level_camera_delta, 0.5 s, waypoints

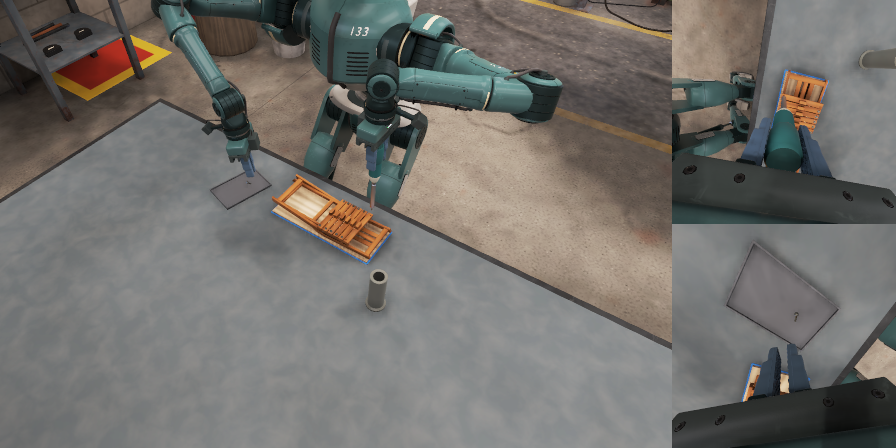R -233 868 930, 12 99 -6, 5 5 100, 10. L 93 711 797, 1 100 1, -56 1 -83, 34. Base. Camera 1704, 0 76 65, 100 0 0

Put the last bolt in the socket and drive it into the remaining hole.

R488539521509536513500 L500499500500500500466 B500500500
